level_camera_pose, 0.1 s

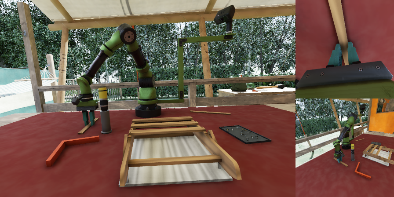R -318 228 694, 0 100 0, -100 0 -3, 21. Camera 243, -1 16 99, 100 5 0
R420557424500600500400500497021

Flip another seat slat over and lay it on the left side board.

R420555423500600500400500497000
